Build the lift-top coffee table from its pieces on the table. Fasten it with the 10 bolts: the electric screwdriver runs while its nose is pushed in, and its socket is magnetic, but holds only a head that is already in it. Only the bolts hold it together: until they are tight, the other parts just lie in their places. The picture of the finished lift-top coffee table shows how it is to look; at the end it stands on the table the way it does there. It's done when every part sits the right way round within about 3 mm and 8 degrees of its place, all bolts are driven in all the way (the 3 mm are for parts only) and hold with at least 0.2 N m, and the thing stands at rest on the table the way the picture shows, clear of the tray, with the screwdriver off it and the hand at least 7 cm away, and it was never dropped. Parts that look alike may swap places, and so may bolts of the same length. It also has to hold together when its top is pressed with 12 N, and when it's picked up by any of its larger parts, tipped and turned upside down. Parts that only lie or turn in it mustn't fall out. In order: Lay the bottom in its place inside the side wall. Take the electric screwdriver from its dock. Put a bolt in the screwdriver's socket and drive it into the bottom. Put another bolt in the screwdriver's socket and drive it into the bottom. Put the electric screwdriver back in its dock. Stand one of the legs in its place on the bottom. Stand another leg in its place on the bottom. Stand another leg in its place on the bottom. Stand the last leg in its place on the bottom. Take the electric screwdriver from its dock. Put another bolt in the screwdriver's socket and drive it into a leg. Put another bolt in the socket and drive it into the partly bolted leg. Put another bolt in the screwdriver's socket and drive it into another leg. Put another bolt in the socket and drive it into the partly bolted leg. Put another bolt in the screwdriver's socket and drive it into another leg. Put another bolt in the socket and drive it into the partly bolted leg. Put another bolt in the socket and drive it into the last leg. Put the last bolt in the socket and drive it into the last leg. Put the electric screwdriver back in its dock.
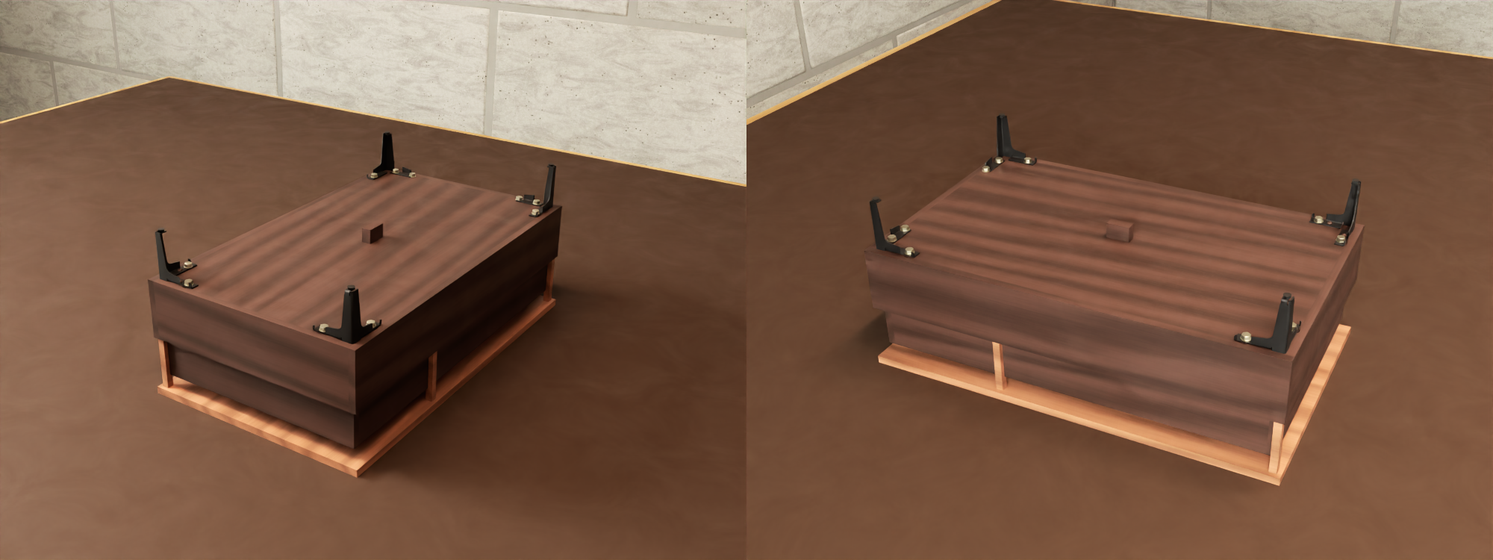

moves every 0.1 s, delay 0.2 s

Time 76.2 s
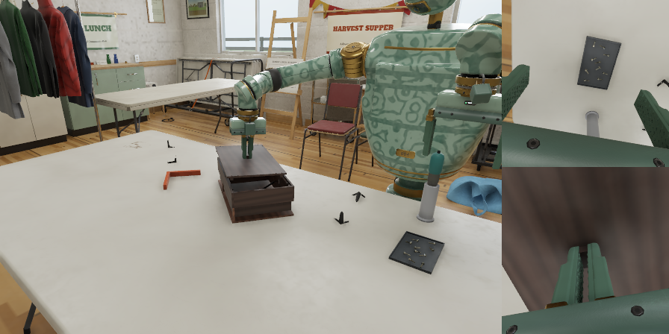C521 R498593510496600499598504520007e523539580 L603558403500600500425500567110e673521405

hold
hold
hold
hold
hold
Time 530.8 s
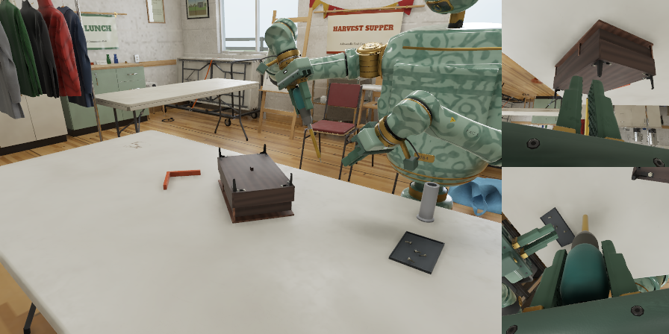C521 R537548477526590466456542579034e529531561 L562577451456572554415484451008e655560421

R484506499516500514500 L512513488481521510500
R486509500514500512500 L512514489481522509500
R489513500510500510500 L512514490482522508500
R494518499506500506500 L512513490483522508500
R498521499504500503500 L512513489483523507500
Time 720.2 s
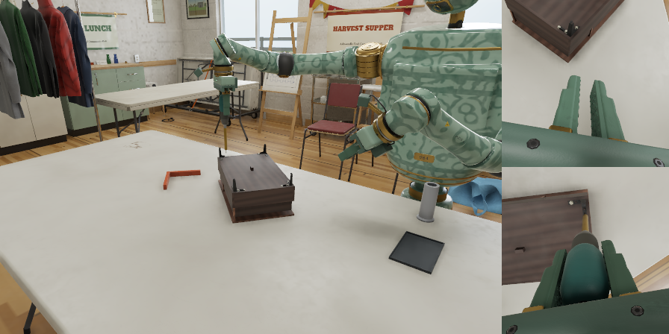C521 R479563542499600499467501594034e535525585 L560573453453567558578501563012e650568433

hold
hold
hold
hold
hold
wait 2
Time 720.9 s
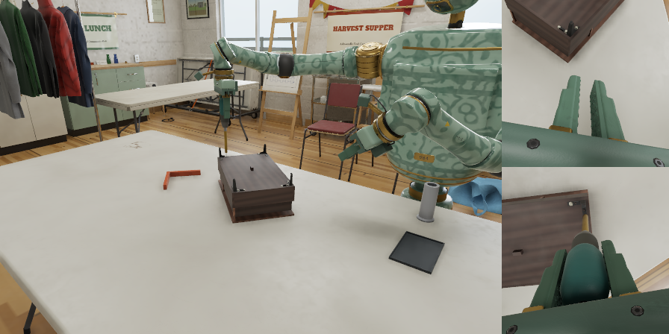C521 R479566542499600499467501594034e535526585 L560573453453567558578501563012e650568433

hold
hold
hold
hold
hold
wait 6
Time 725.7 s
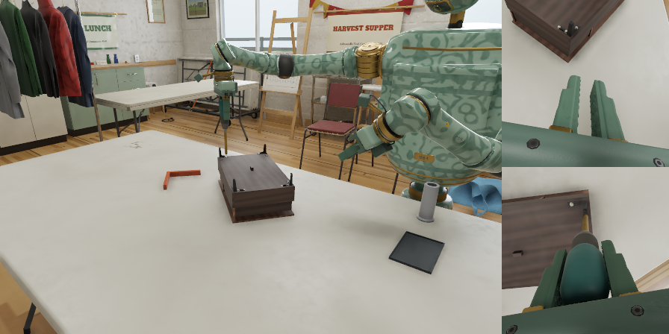C521 R479567542499600499467501594034e535526585 L560573453453567558578501563012e650568433

hold
R500499502
R500500501
R501500499
R501500499
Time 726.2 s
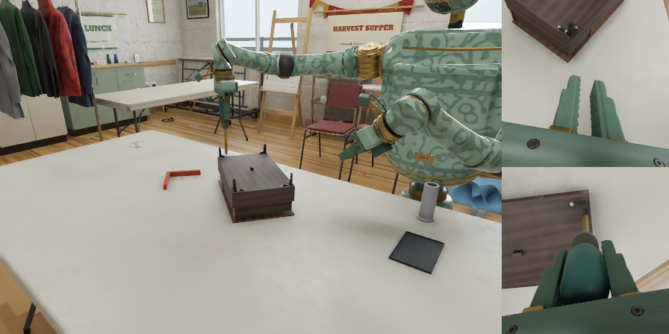C521 R479567542499600499467501594034e535526585 L560573453453567558578501563012e650568433

hold
hold
hold
hold
hold
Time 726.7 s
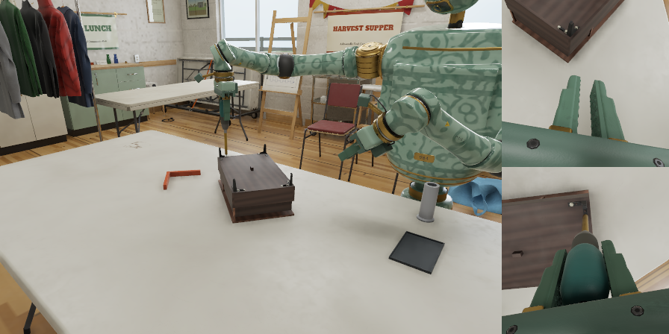C521 R479567542499600499467500594034e535526585 L560573453453567558578501563012e650568433

R501500500
R501502500
R501504500
R501504501
R501504500
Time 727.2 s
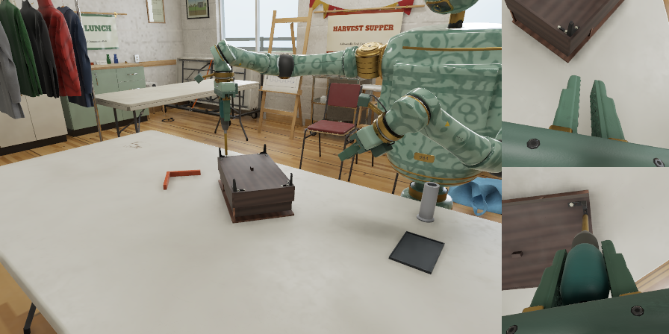C521 R479568542499600499467500594034e535527585 L560573453453567558578501563012e650568433

R500506500
hold
R500504500
hold
hold
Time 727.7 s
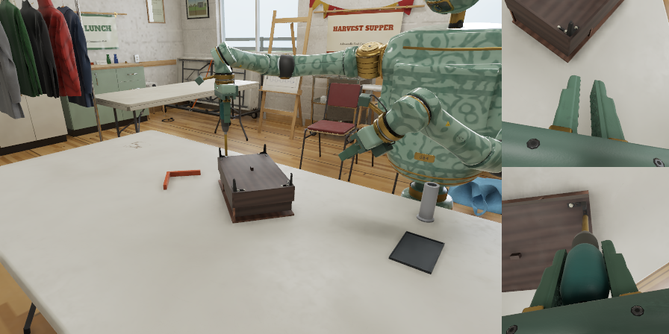C521 R479569542498600499467500594034e535527585 L560573453453567558578501563012e650568433

hold
R500504500
hold
hold
hold
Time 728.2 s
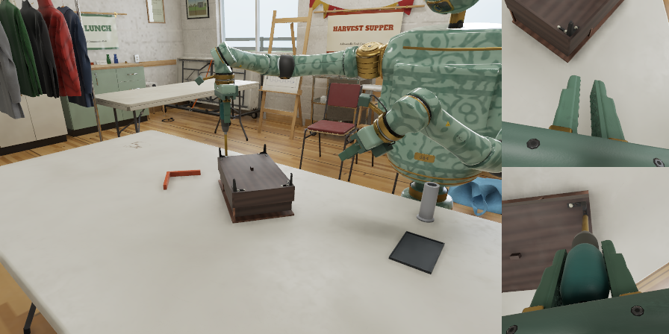C521 R479569542498600499467500594034e535527585 L560573453453567558578501563012e650568433

hold
hold
R500504500
hold
hold
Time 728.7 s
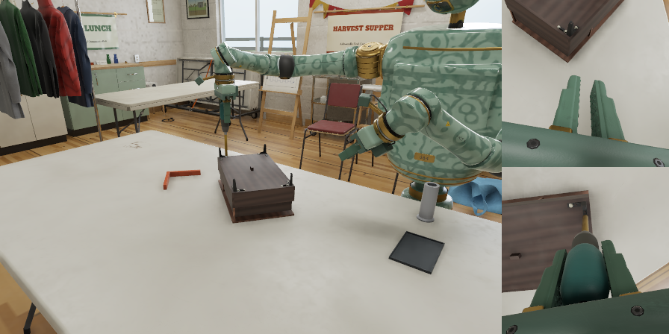C521 R479570542498600499467500594034e535527585 L560573453453567558578501563012e650568433

hold
hold
hold
R501504499
R500504499
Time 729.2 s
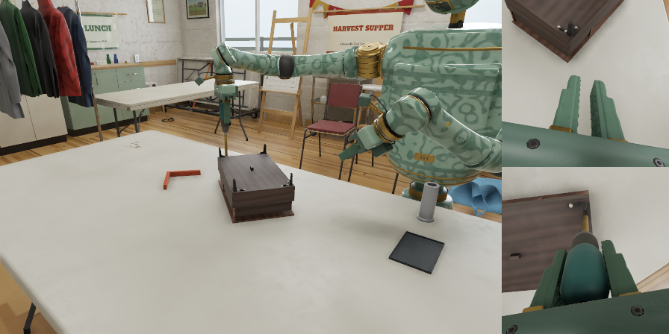C521 R479570542498600499467500594034e535527585 L560573453453567558578501563012e650568433

hold
hold
hold
hold
hold
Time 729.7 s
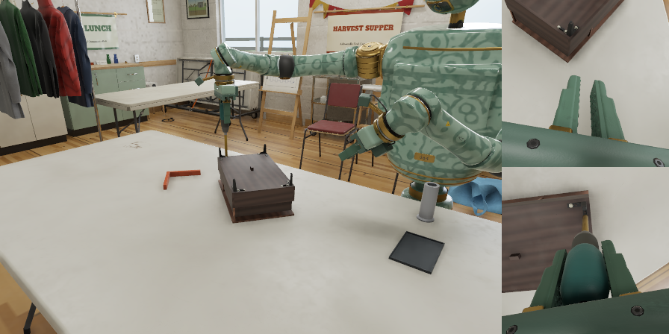C521 R479570542498600499467500594034e535527585 L560573453453567558578501563012e650568433

R500504500
hold
hold
hold
hold
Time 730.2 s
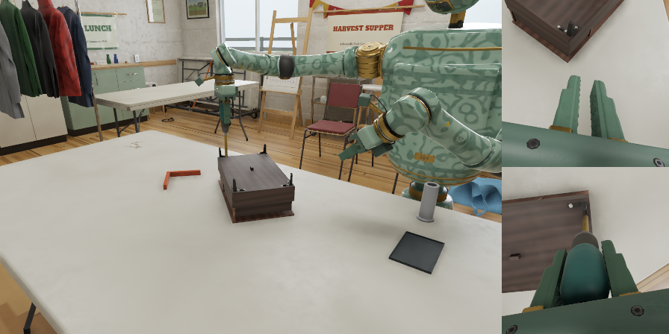C521 R479570542498600499467500594034e535527585 L560573453453567558578501563012e650568433

hold
R500504499
hold
hold
hold
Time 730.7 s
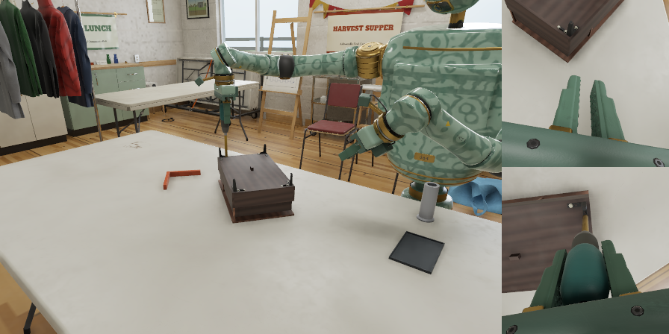C521 R479570542498600499467500594034e535527585 L560573453453567558578501563012e650568433

hold
hold
hold
R500504500
hold
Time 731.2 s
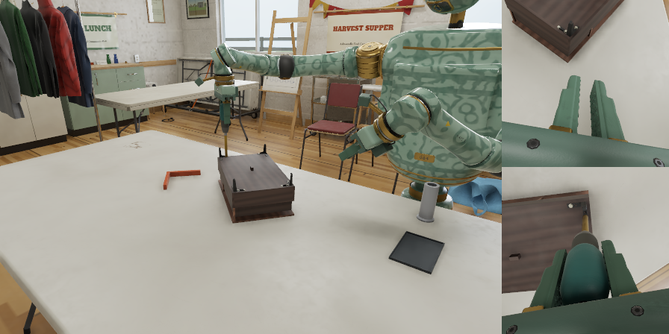C521 R479570542498600499467500594034e535527585 L560573453453567558578501563012e650568433

hold
hold
hold
hold
hold
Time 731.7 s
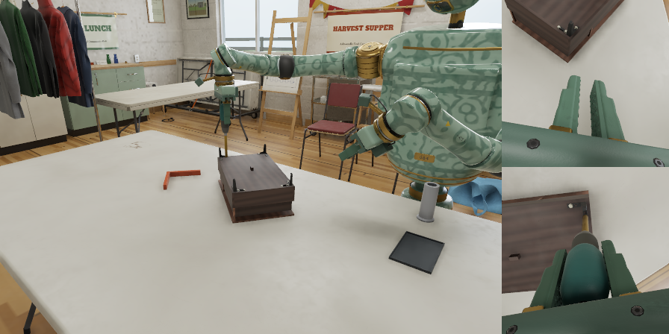C521 R479570542498600499467500594034e535527585 L560573453453567558578501563012e650568433

hold
hold
hold
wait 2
R500503500499499500500
R500502499499497500500
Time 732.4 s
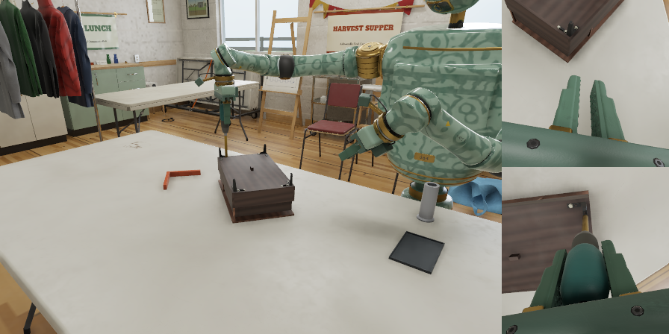C521 R479570542498600499467500594034e535527585 L560573453453567558578501563012e650568433

R500497499500496500500
R500483499
R500472499
R501476500
hold
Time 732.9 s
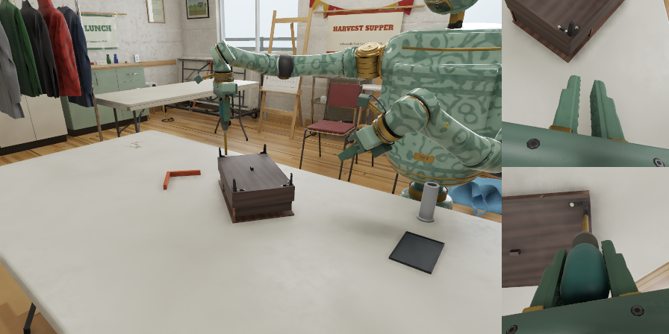C521 R479566541499600499463500593034e535527585 L560573453453567558578501563012e650568433

R500499500
hold
hold
hold
hold
hold
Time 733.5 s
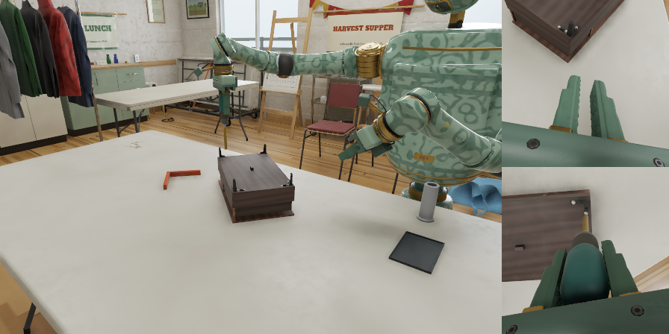C521 R479562541499600499463501593034e535525584 L560573453453567558578501563012e650568433

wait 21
R501497500
R502493500
R506489498
R515486494
R526486489
R538491484
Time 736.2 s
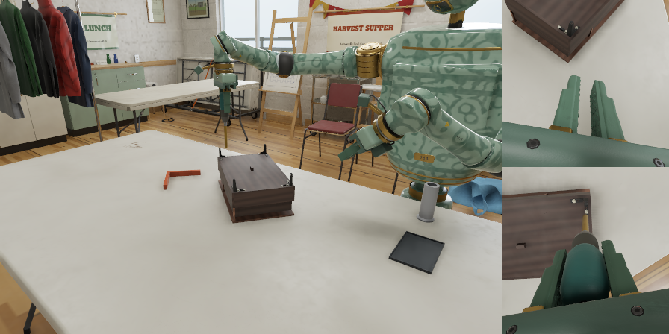C521 R480560541498600499463501593034e535525584 L560573453453567558578501563012e650568433

R546496481
R548499480
R548500480
R548499480
R548498480
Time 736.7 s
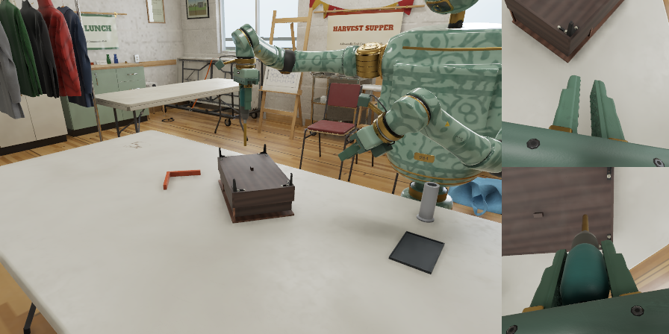C521 R499556532497600499463500593034e537522590 L560573453453567558578501562012e650568433

R547498480
R548500479
R549501478
R549500477
R548499477e490498475
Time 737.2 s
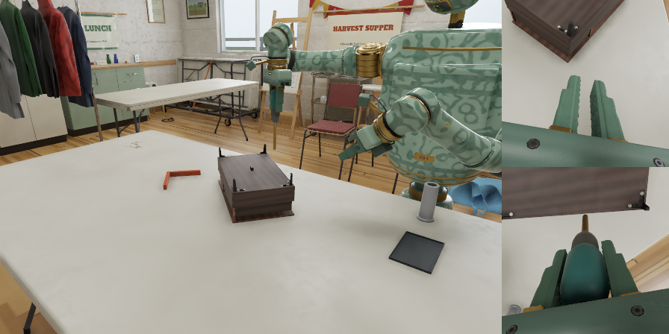C521 R525556520498600499463500593034e536522588 L560573453453567558578501562012e650568433

R547498477
R547497478
R548497478
R548497478
R548498477
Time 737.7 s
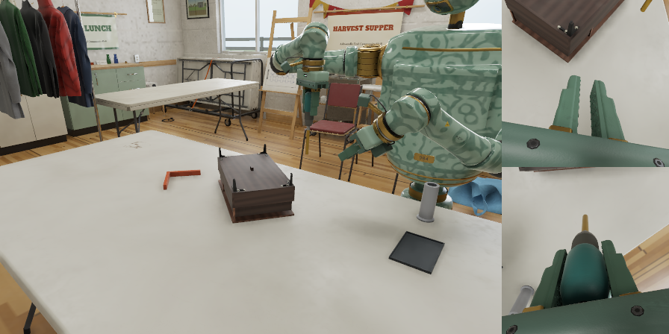C521 R547557508498600499463500593034e531522574 L560573453453567558578501563012e650568433

R547499477
R548499477
R550498477
R551498476
R549498476e518493441
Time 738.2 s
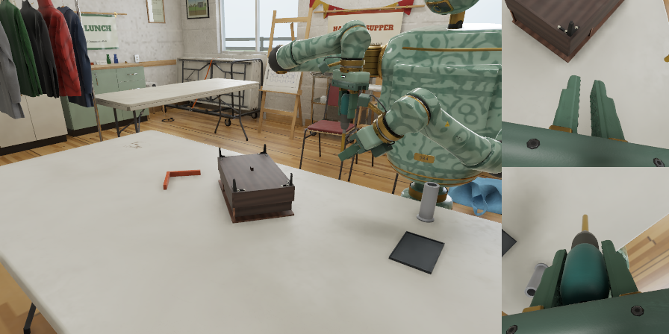C521 R575556494498600499463500593034e529517547 L560573453453567558578501562012e650568433

R548498478
R548497480
R549497481
R550497480e535493453
R549499480
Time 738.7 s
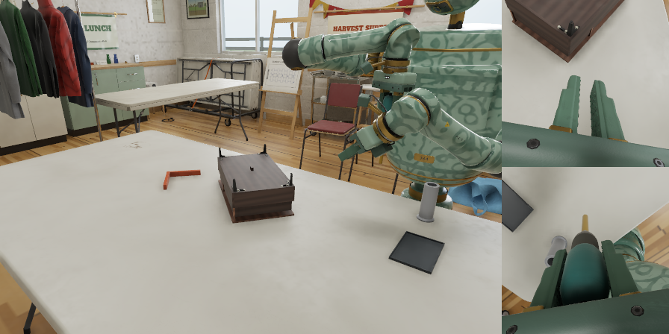C521 R601556481498600499463500593034e538512516 L560573453453567558578501562012e650569433

R547501480
R542504482
R533509486
R522511491e518513485
R510510496
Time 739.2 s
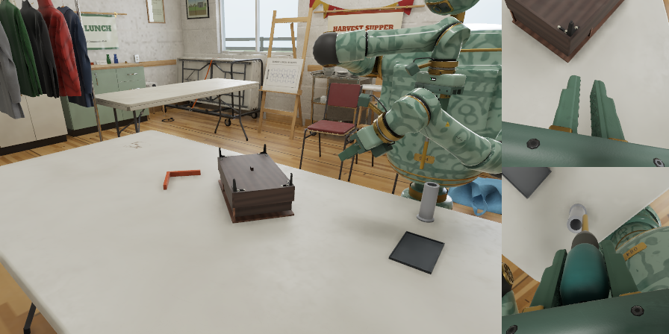C521 R625556470498600499463500593034e558508494 L560573453453567558578501562012e650569433

R503508499
hold
hold
hold
hold
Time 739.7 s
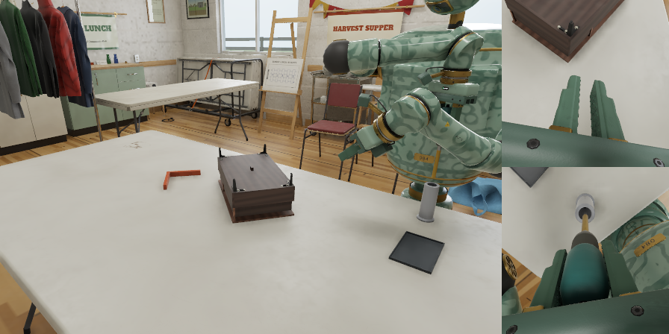C521 R631561467499600498463501593034e562513489 L560573453453567558578501563012e650569433

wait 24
R501500500
R501504500
R500509500
R499518499
R499526499
R500532499
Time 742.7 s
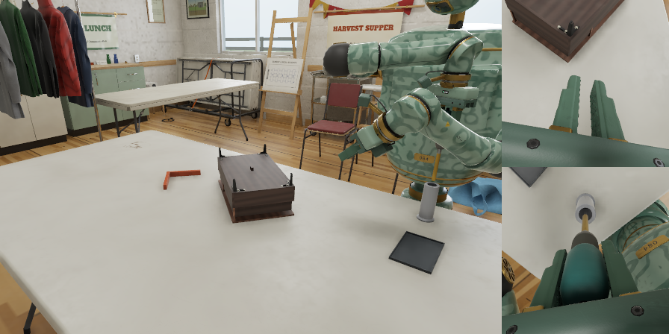C521 R631565467499600498463501593034e562515489 L560573453453567558578501563012e650568433

R501534500e502532501
R501534501
R501533501
R500527501
R500520500
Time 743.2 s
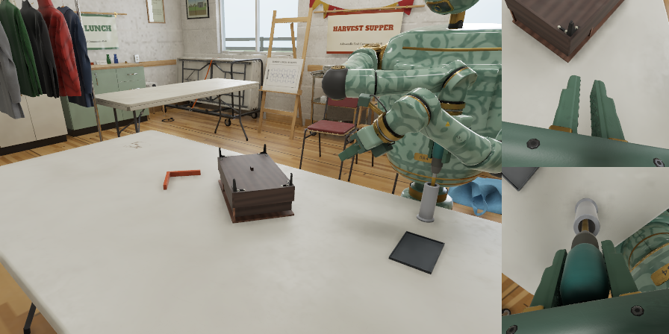C521 R631583467499600499463501593034e562530490 L560573453453567558578501563012e650568433

R500513500
R500508501
R500504501
R501503501
hold
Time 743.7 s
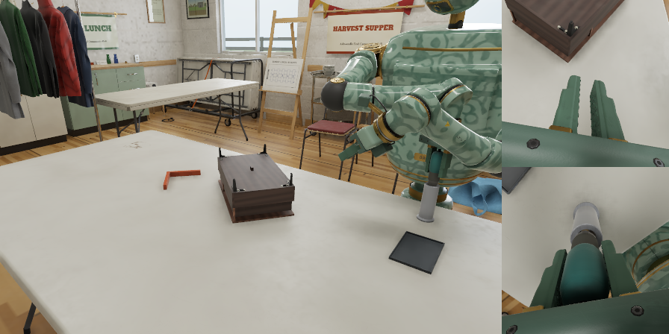C521 R631592467499600499463501593034e563539491 L560573453453567558578501563012e650568433

hold
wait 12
R501500499500500500522
hold
hold
R500499501
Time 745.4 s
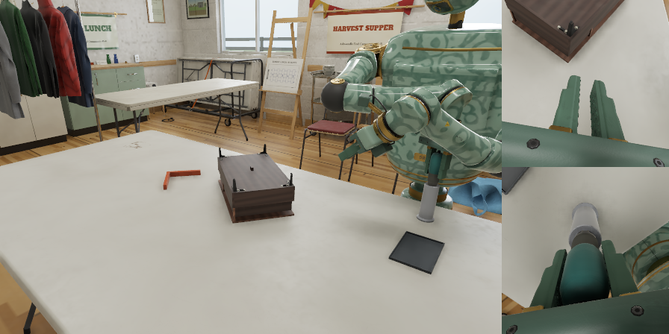C521 R631593467498600499463500593034e563540491 L560573453453567558578501563012e650568433

R500498501 L502499500499500500500
R500494501e499500500 L507499497497502501500
R500489502 L514499493494506501500
R500480501 L526499485488510502500e513500487
R500472500 L537499479483514503500
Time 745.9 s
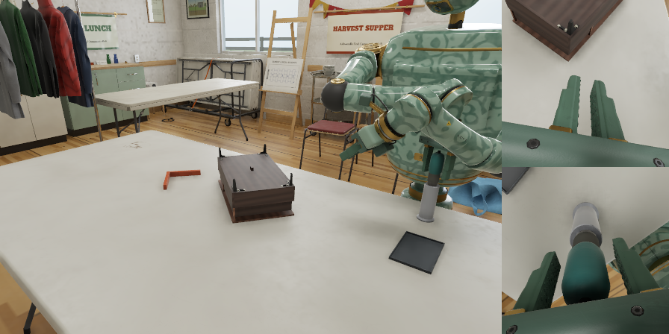C521 R631593467498600499463500593056e563540491 L561573453453567557578502562012e650569432

R500468501 L545498475481518503500
R500467501 L548496472481520503500
R500469501 L549498471481521502500e531490473
R501473502 L549500472482521501500
R501481501 L548498473482522500500
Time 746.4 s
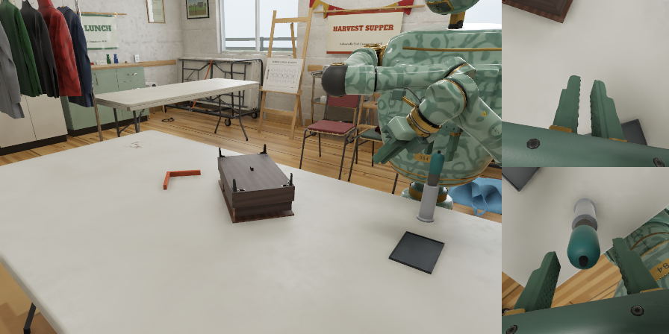C521 R631577467498600498463501593056e562527490 L581572440462580546591523534012e662567420

R501489500 L548496474483523499500e532483477
R500495500 L546497473484523498500e533479478
L545498473484523498500e537472476
L546497472485524497500
L547497471486524496500e540469483
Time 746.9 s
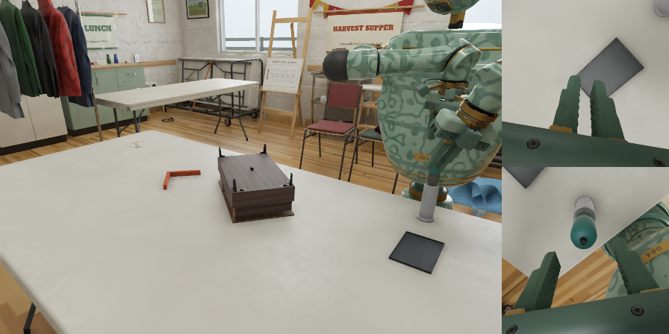C521 R631568468498600499463501593056e562518489 L606571425476593529595529486012e680559407

L547497471487525495500e541465486
L547497473487525494500e540468491
L544496475489523493500e536473495
L539496477491520493500
L528496483493515495500e522483500
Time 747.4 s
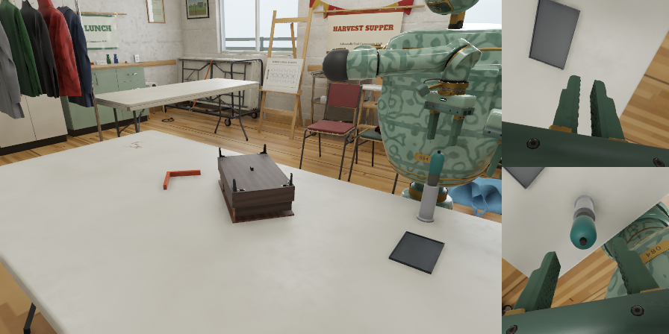C521 R631569468498600499463500593056e562519489 L631569409491599510579513440012e702543398

L516497490496509497500
L507499496498504498500
L502500500
L500499500500500500500
L500499500
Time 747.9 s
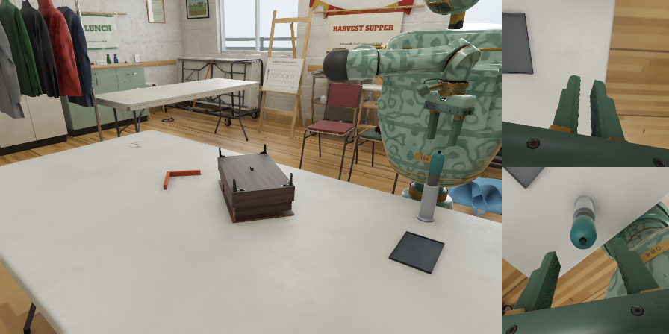C521 R631569468498600499463500593056e562519489 L643568401500600500562500422012e712536398

hold
hold
L500500501
hold
hold
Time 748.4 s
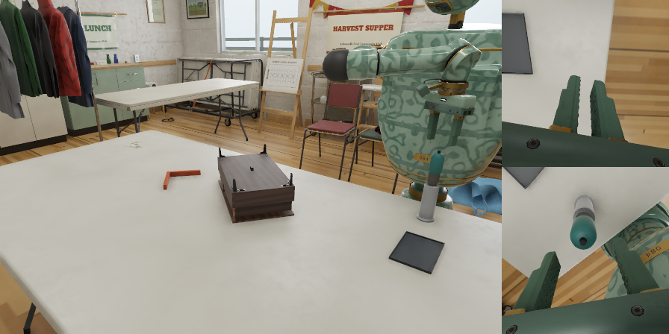C521 R631569468498600499463500593056e562519489 L643568401500600500562500422012e712536398

hold
hold
hold
hold
hold
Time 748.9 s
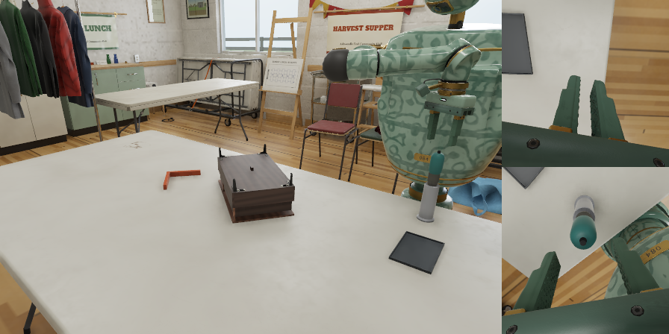C521 R631569468498600499463500593056e562519489 L643568401500600500562500422012e712536398

done
